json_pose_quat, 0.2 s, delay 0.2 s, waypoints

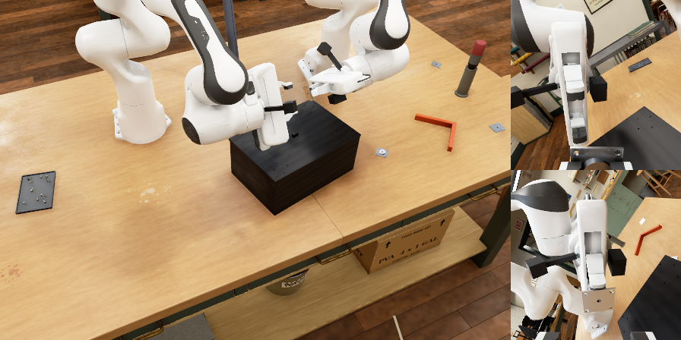R 454 -43 293, -14 99 -8, 50 0 -86, 50. L 440 31 283, 0 -99 -13, -86 7 -51, 20. Camera 1279 -528 998, -64 30 -71, 43 91 0
{"right": {"position": [0.454, -0.043, 0.293], "rotation": [0.665, -0.695, -0.240, -0.126], "gripper": 0.050}, "left": {"position": [0.440, 0.031, 0.283], "rotation": [0.324, 0.370, -0.656, 0.573], "gripper": 0.020}}

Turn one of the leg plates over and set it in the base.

{"right": {"position": [0.457, -0.180, 0.292], "rotation": [0.666, -0.695, -0.242, -0.125], "gripper": 0.032}, "left": {"position": [0.409, 0.049, 0.265], "rotation": [0.218, 0.404, -0.782, 0.422], "gripper": 0.014}}
